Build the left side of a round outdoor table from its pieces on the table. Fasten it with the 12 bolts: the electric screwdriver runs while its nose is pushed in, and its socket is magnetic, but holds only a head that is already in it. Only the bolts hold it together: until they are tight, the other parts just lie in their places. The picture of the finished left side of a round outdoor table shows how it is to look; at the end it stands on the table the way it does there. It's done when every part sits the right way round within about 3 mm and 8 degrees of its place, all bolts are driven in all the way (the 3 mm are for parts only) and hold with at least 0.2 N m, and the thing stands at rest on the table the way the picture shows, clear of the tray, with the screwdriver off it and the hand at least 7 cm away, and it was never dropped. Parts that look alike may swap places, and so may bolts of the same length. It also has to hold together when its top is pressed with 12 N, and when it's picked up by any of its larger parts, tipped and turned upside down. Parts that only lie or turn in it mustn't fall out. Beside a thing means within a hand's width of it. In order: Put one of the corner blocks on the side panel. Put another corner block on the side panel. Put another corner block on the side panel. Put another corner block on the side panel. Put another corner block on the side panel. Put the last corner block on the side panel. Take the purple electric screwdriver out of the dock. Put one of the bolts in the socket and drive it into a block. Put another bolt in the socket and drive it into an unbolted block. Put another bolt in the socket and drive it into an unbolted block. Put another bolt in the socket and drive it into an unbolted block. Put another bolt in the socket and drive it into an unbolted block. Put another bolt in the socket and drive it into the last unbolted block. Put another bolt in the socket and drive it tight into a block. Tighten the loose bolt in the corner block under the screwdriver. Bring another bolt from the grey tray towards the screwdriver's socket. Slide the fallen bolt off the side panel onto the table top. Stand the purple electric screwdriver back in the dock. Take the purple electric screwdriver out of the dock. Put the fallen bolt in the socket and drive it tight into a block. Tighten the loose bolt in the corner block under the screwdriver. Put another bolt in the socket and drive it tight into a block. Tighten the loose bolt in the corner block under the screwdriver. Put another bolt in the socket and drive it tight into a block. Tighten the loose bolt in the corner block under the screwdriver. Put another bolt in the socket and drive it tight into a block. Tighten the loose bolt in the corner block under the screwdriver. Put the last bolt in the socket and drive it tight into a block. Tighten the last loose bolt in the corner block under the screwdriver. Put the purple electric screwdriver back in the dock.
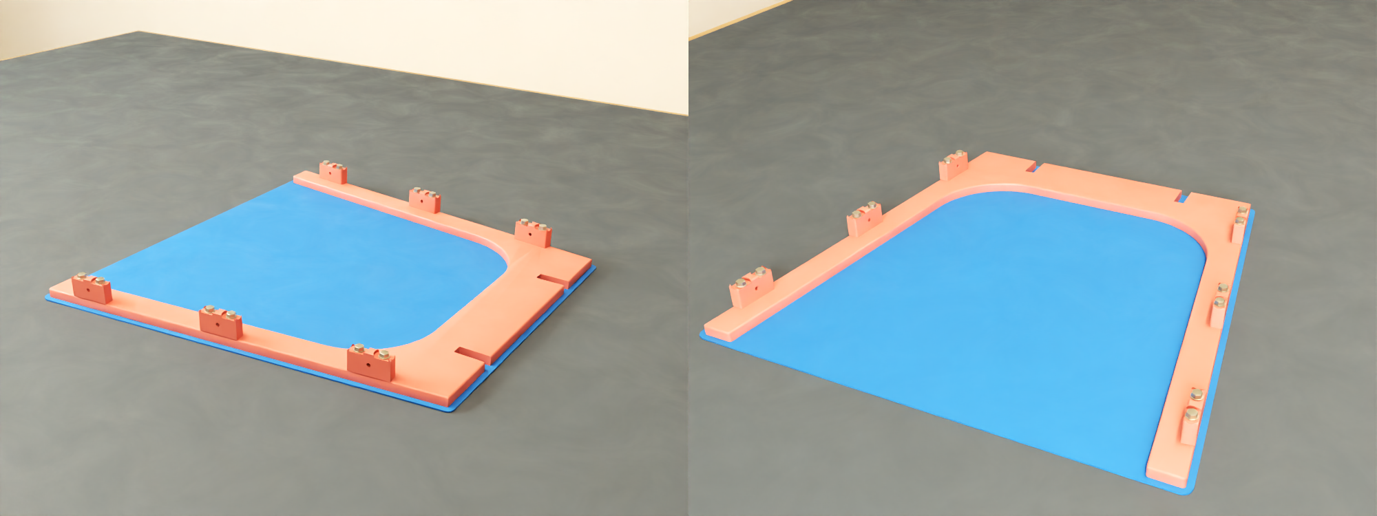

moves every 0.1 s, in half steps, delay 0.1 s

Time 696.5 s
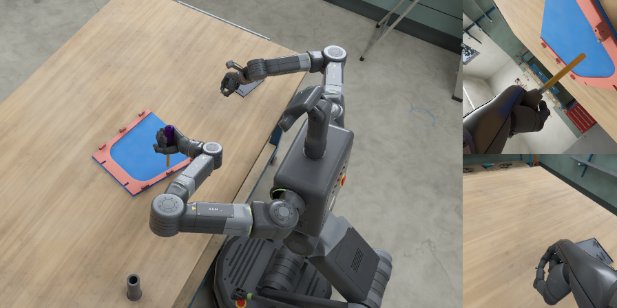C553 R537890608462585464474527593000t518541604i519554606m507545563r489543556l478542551e641841618 L475858517402510484514482403000t535438603i520464571m506466571r491470568l479471566e495827433

R441482411479448522500e471506504 L502486501516498493500
R440482409478446521500 L505480504527496486500
R440482409478446521500 L505476507538496482500l499490482e499508494
R438484408479448522500 L508470509548494480500i501492485m499490484r498487485
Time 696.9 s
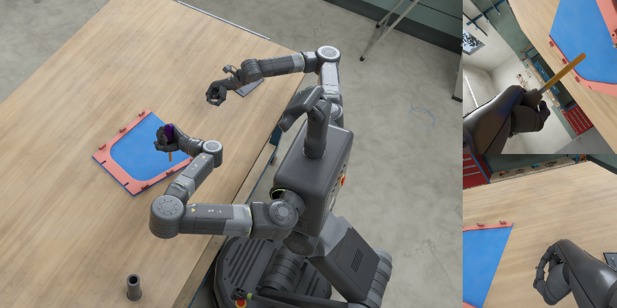C553 R526887589469573439439533572000t518541604i519554606m507545563r489543556l478542551e635842619 L476856518403518484515494401000t535438603i520464571m506466571r492471566l479471566e494829432

R438486408479448522500 L508466512555494477500
R438486408478448521500 L510466513557494474500
R441486411479450519500 L512476517554494475500e500524503
R449486420482456519500 L516498528544496481500
